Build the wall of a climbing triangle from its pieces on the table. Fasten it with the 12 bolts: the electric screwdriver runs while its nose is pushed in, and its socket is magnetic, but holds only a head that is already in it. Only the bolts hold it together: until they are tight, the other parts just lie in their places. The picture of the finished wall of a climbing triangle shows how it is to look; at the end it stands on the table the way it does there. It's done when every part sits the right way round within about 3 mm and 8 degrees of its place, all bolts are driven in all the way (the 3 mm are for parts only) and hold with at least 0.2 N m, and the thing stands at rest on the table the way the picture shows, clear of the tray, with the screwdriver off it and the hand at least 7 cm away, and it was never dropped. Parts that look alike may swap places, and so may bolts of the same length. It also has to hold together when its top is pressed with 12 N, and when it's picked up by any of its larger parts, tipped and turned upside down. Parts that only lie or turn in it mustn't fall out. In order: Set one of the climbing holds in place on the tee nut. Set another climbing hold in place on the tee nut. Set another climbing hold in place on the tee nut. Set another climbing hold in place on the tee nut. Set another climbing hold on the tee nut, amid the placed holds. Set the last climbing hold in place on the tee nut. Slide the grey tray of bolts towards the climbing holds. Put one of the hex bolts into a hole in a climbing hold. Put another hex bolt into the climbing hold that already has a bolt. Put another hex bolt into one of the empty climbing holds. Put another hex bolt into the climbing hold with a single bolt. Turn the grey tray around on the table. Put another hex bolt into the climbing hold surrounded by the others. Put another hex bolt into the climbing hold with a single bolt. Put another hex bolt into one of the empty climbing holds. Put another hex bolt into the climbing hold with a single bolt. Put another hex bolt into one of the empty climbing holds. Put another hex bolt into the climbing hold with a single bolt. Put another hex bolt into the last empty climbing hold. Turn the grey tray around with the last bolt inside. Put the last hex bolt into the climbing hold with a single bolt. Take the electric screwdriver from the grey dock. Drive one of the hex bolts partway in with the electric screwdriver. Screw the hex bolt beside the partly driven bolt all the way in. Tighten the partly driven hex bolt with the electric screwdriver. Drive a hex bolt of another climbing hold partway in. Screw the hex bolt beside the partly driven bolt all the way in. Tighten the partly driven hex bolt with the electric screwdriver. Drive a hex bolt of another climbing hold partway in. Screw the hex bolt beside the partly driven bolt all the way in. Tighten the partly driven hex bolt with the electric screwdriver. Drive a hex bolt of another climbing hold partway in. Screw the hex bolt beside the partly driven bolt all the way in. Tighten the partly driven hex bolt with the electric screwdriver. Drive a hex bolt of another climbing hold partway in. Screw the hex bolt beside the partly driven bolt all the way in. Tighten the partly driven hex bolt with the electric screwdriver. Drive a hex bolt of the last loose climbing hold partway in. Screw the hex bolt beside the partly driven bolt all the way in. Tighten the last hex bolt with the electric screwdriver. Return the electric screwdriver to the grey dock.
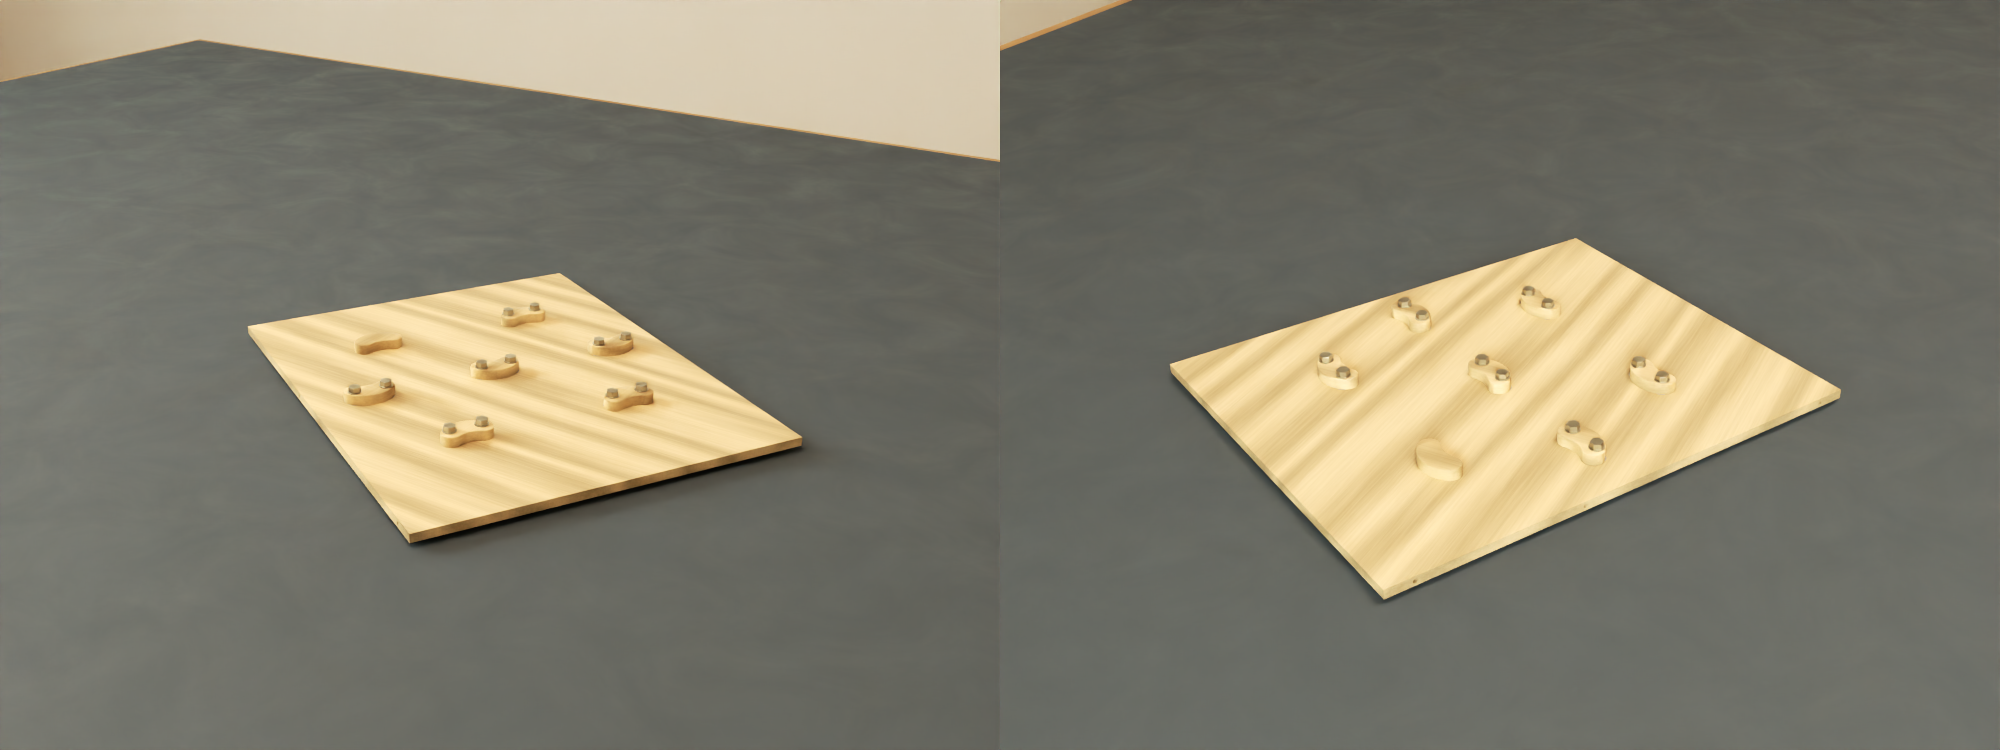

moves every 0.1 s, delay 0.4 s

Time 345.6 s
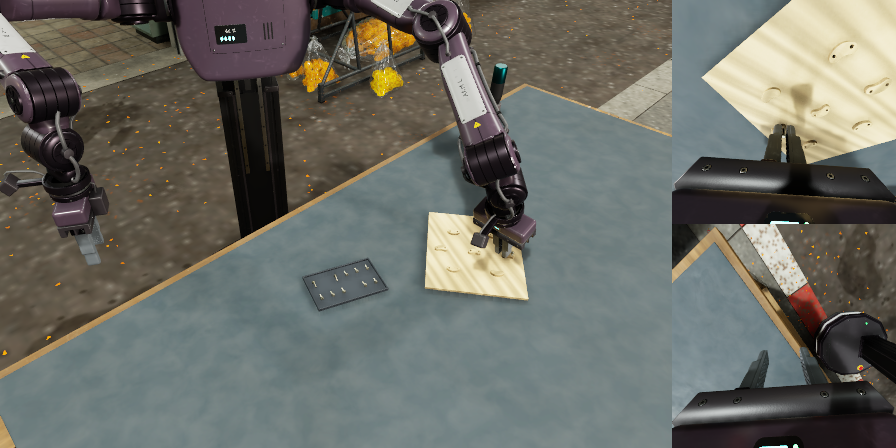C540 R393660422500600500477500597044e347569476 L585690454523594524431498573006e548591500

hold
hold
hold
hold
hold
hold
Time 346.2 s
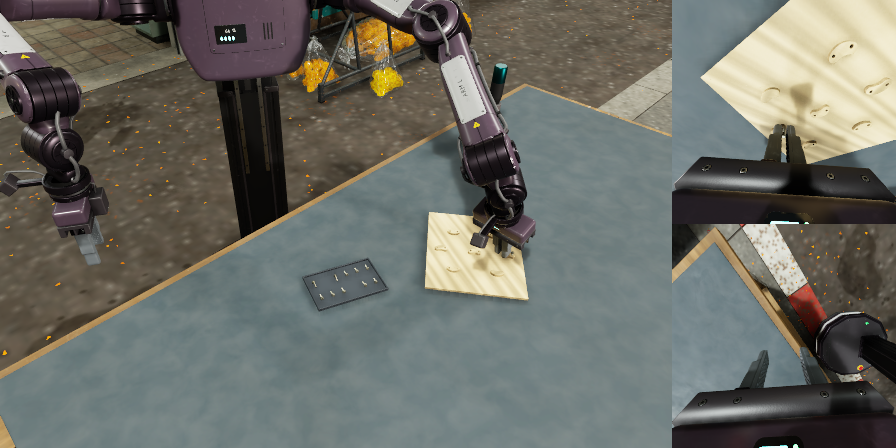C540 R392660422500600500477500597044e347569476 L585690454523594524431498573006e548591501

hold
hold
hold
hold
hold
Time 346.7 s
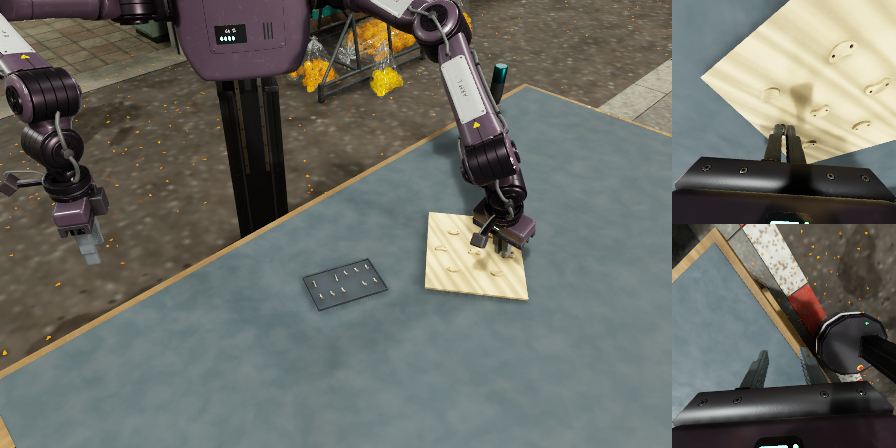C540 R392660422500600500477500597044e347569476 L585690454523594524431498573006e548591501

L499499503
L499498502
L500497502
hold
L500499502
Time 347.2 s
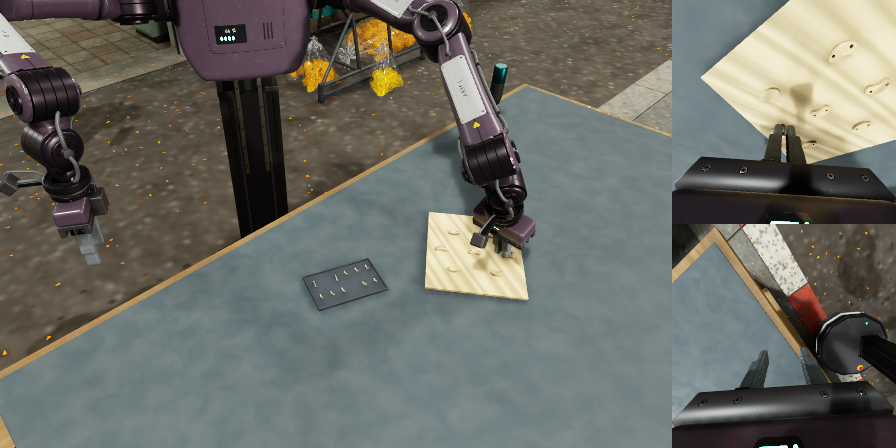C540 R393660422500600500477500597044e347569476 L585690454523594524431498573006e548591501

L500501502
hold
L499501502
hold
hold
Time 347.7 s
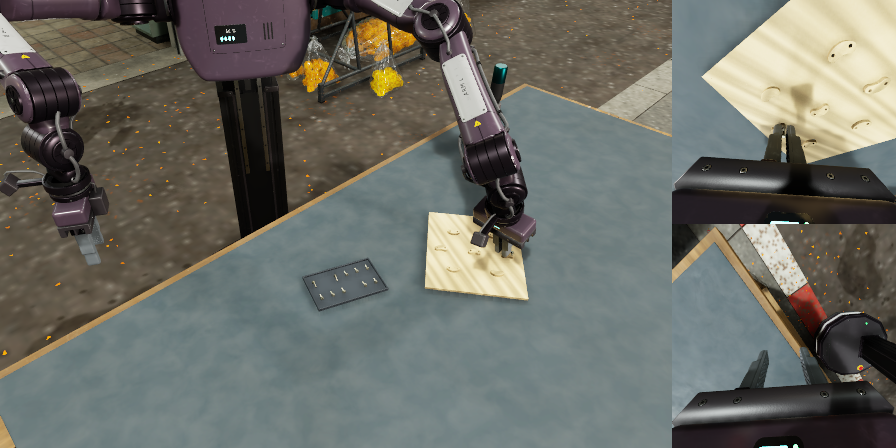C540 R393660422500600500477500597044e347569476 L585690454523594524431498573006e549591501

hold
hold
hold
hold
hold
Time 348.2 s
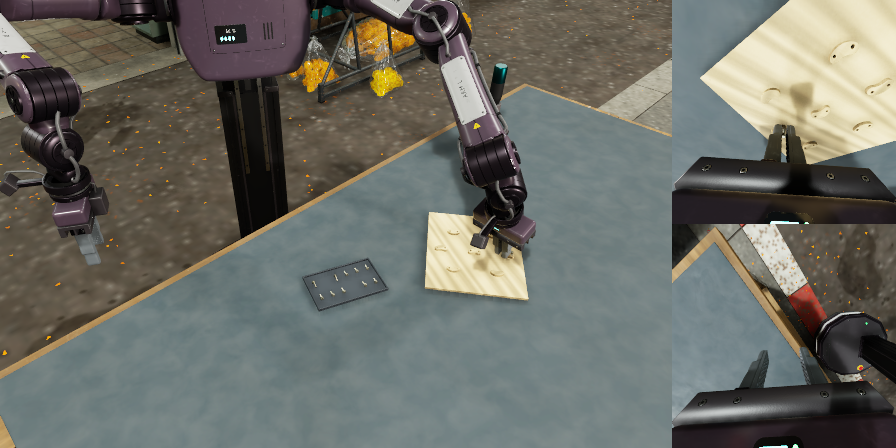C540 R393660422500600500477500597044e347569476 L585691454523594524431498573006e548591501

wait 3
L500500503
L500501503
L500502502
L500501502
L499501503
L500501503
hold
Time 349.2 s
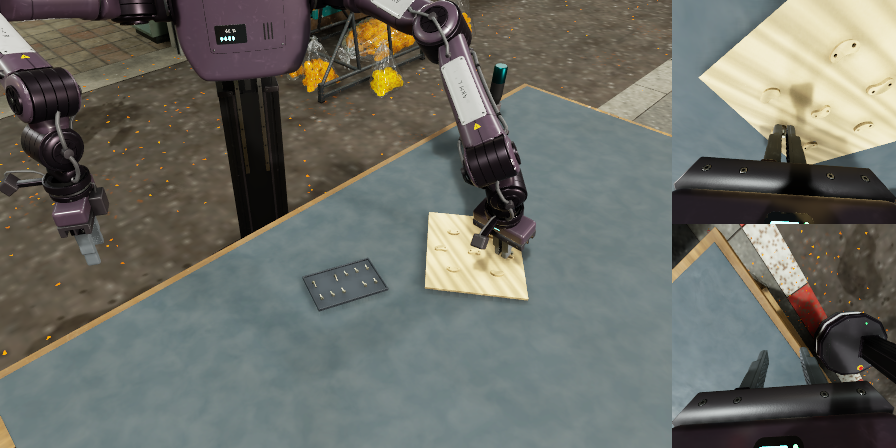C540 R393660422500600500477500597044e347569476 L585691454523594524431498573006e548591501

hold
hold
hold
hold
hold
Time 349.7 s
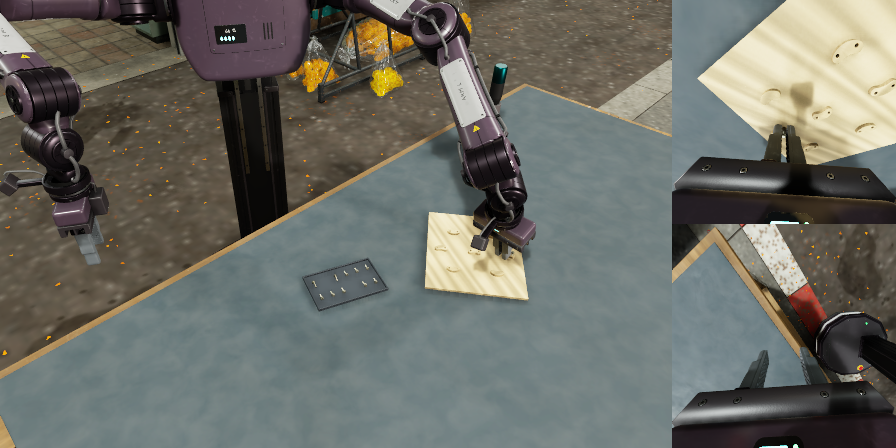C540 R392660422500600500477500597044e347569476 L585692454523594524431498573006e548592500

hold
hold
hold
L499500502
L499499502
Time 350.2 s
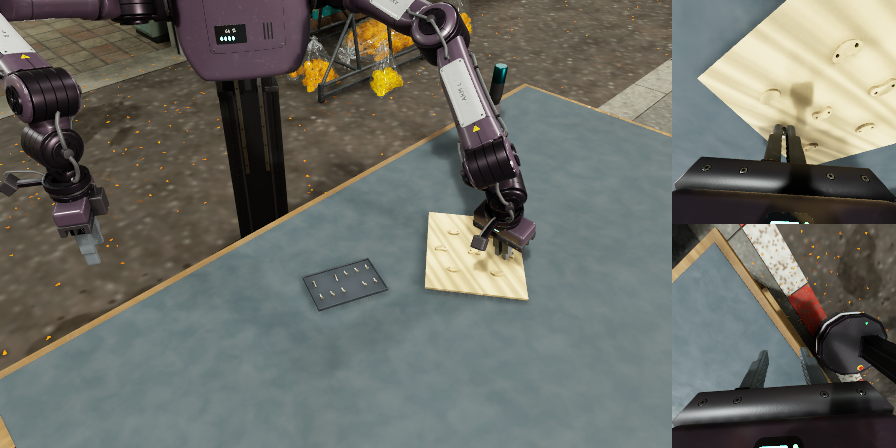C540 R392660422500600500477500597044e347569476 L585692454523594524431498573006e548592500

L499498502
L499498502
L498498501
L498499501
L499500502
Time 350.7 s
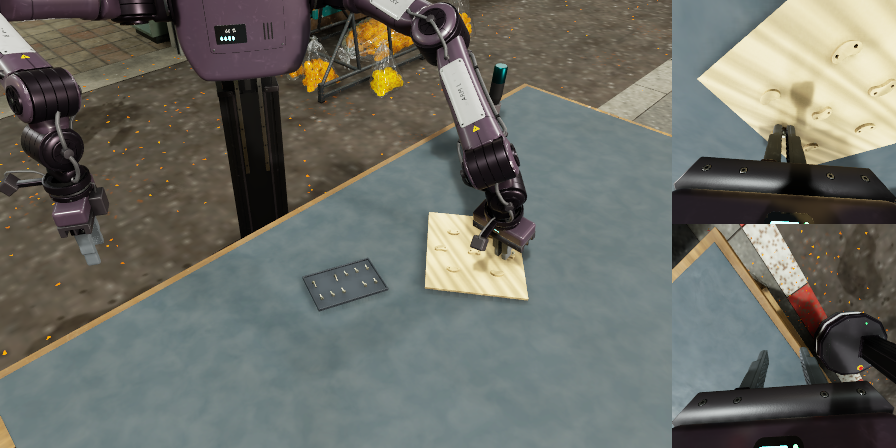C540 R393660422500600500477500597044e347569476 L585692454523594524431498573006e548592500

hold
L499500502
hold
hold
hold
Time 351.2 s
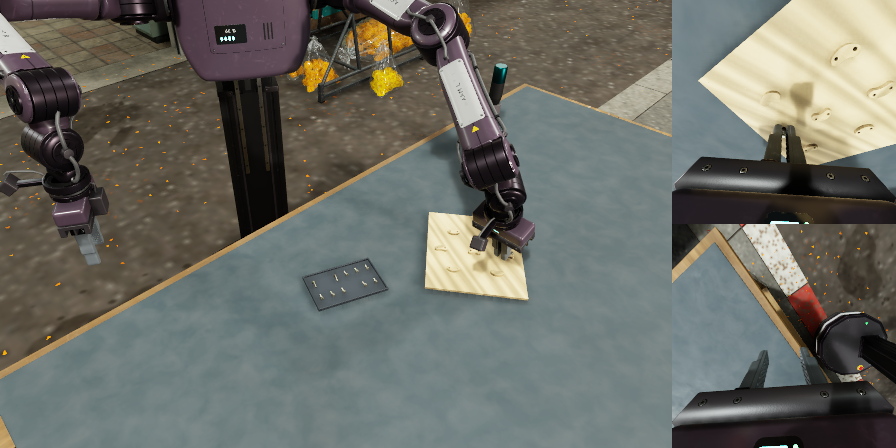C540 R393660422500600500477500597044e347569476 L585692453523594524431498573006e547592500

hold
hold
hold
hold
hold
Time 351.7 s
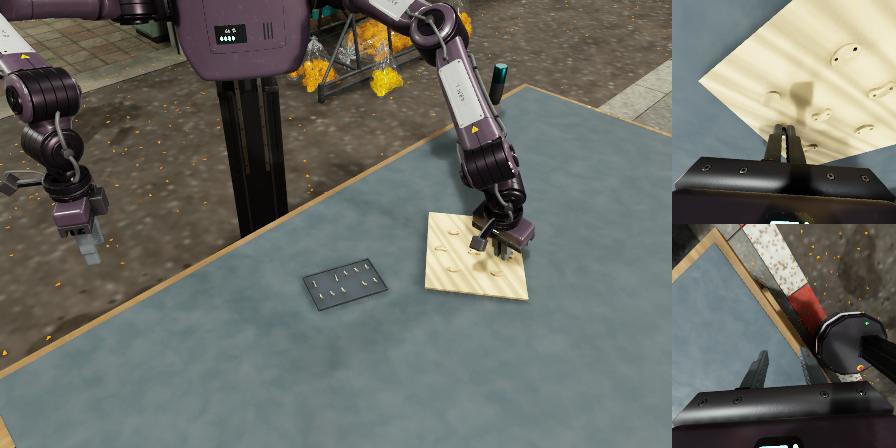C540 R392660422500600500477500597044e347569476 L585692453523594524431498573006e547593500

hold
hold
L500498503
hold
L501499503
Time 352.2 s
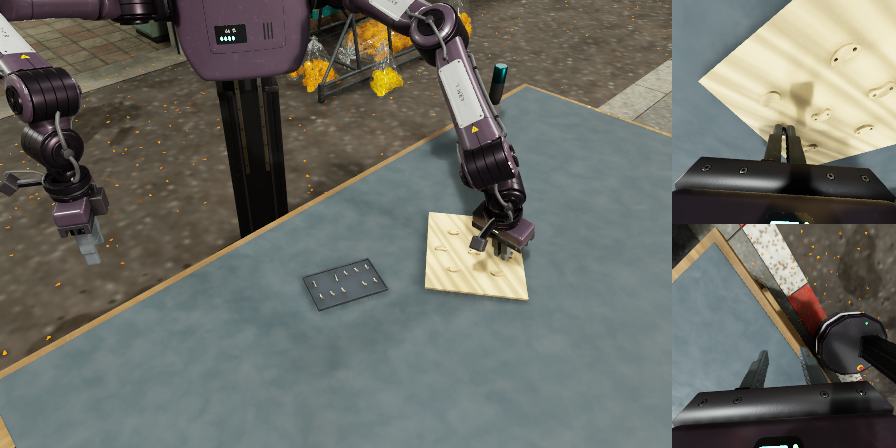C540 R393660422500600500477500597044e347569476 L585692453523594524431498573006e547593500

hold
L500500503
hold
L500500503
hold
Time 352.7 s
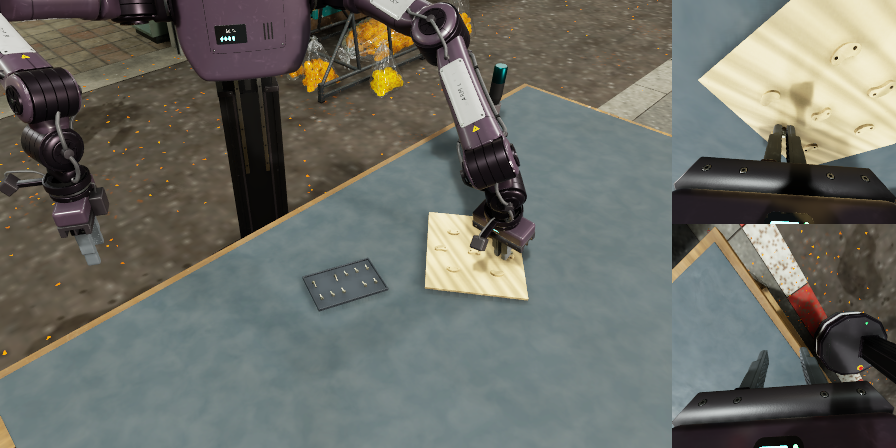C540 R393660422500600500477500597044e347569476 L585692454523594524431498573006e548592500

L499500503
hold
hold
hold
hold
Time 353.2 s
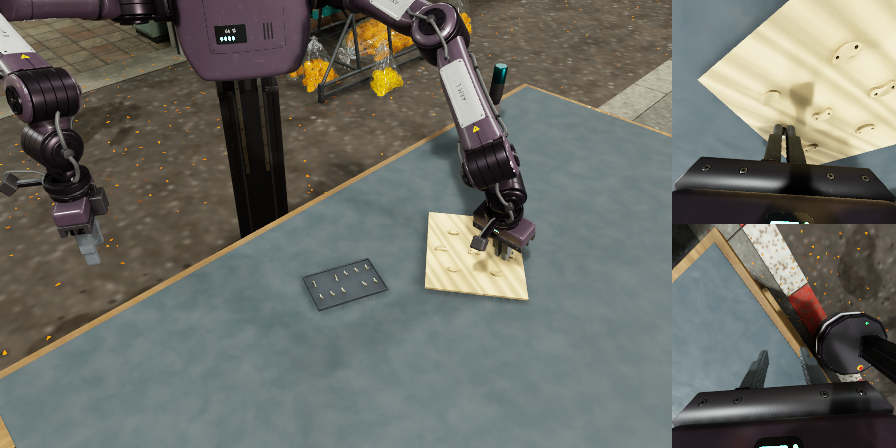C540 R392660422500600500477500597044e347569476 L585692453523594524431498573006e548592500

hold
hold
hold
hold
hold
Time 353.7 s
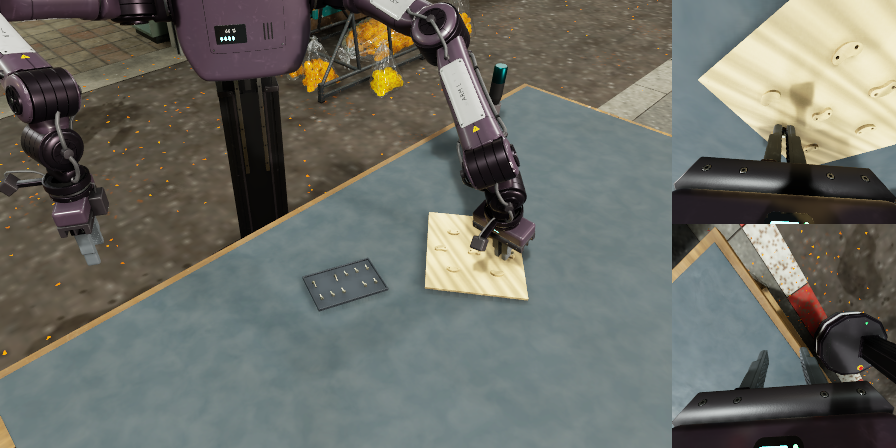C540 R393660422500600500477500597044e347569476 L585692453523594524431499573006e548592500

hold
hold
hold
hold
hold
